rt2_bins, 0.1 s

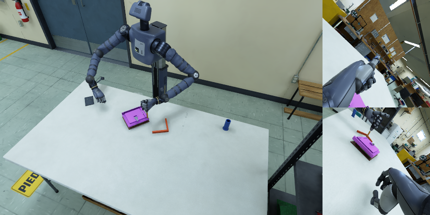R 546 -42 828, 2 14 -99, 11 98 14, 4, tips 18 33 107, 18 61 108, 6 43 74, -10 40 66, -21 39 60. L 426 298 975, 57 -82 4, -82 -57 -3, 0, tips 65 -95 80, 22 -32 66, 5 -29 63, -11 -30 64, -28 -39 72. Base. Camera 1104 1195 2042, -51 -49 -71, -69 72 0

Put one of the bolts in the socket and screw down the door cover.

0 132 114 125 125 129 128 244 128 128 128 128 128 128 128 128 128 128 128 128 128 128 128 128 128 128 128 128 128 255 128 128 128 128 128 128 128 128 128 128 128 128 128 128 128 128 128 128
